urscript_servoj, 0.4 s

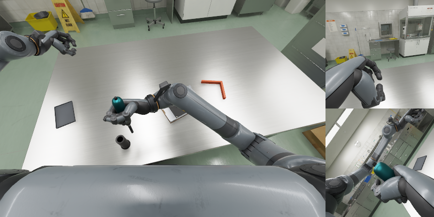R joints 22 27 -45 125 113 -54 33, 247 151 283, -90 42 8, 42 91 -2, 0, tips 38 59 104, 24 38 69, 6 37 68, -13 34 63. L joints 10 78 -7 86 -86 34 -158, 638 401 263, 37 -47 -80, -91 -35 -22, 1, tips 17 -34 108, 25 -59 109, 6 -44 75, -13 -40 67. Torso joints 636. Base. Head 0 60. Camera 117 0 613, 50 0 -87, 0 -100 0
servoj([0.3889, 0.4681, -0.7794, 2.1847, 1.9777, -0.9481, 0.5806]) # right
rq_move(255) # right
set_thumb([0.038, 0.059, 0.104]) # right
set_index([0.024, 0.038, 0.069]) # right
set_middle([0.006, 0.037, 0.068]) # right
set_ring([-0.013, 0.034, 0.063]) # right
servoj([0.1709, 1.3649, -0.1166, 1.5083, -1.4992, 0.5946, -2.7634]) # left
rq_move(252) # left
set_thumb([0.017, -0.034, 0.108]) # left
set_index([0.025, -0.059, 0.109]) # left
set_middle([0.006, -0.044, 0.075]) # left
set_ring([-0.013, -0.040, 0.067]) # left
set_torso([0.636])
set_base([0.000, 0.000, 0.0000])
set_head([-0.0017, 1.0459])

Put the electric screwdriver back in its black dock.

servoj([0.5079, 0.3630, -0.8700, 2.1434, 1.9181, -0.9596, 0.5967]) # right
set_thumb([0.037, 0.061, 0.104]) # right
set_index([0.023, 0.047, 0.057]) # right
set_middle([0.008, 0.044, 0.059]) # right
set_ring([-0.012, 0.043, 0.055]) # right
servoj([0.1694, 1.3661, -0.1157, 1.5104, -1.4993, 0.5940, -2.7619]) # left
rq_move(253) # left
set_index([0.024, -0.059, 0.109]) # left
set_middle([0.006, -0.044, 0.074]) # left
set_ring([-0.013, -0.040, 0.066]) # left
set_base([0.000, 0.000, -0.0003])
set_head([-0.0037, 1.0456])
